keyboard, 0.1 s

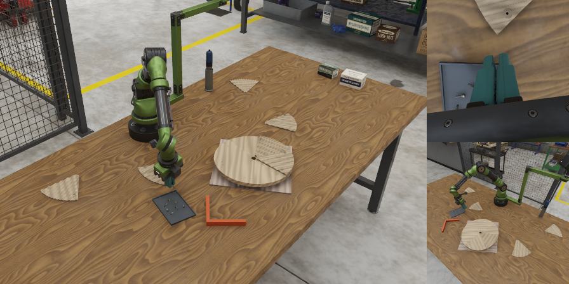R -140 1033 1242, -1 96 27, 67 -19 72, 6. Camera 1079, 1 57 82, 100 -2 0

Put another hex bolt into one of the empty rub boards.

> a2 r1 w3 i2 e3 l1 x6
